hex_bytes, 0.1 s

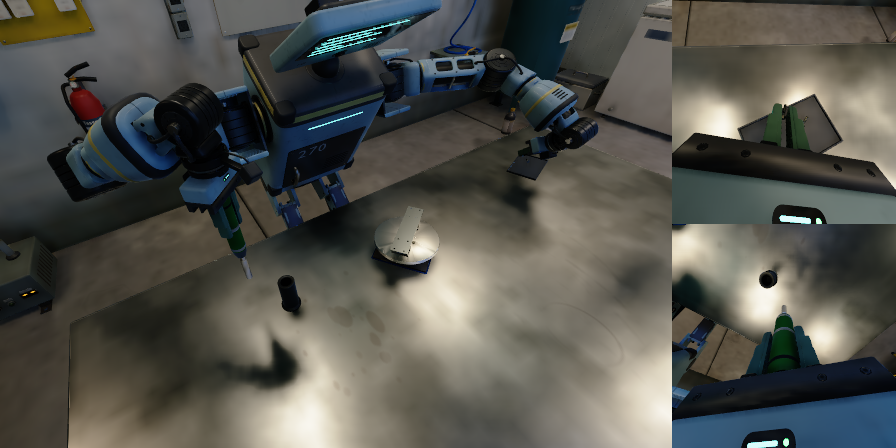R -215 393 436, 0 100 0, -21 0 -98, 29. L 630 622 1007, -22 69 69, 97 6 25, 8. Base. Camera 674, -4 68 73, 100 5 0

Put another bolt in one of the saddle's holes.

800800800800800800FF07C57197778137D7901FFC800800800
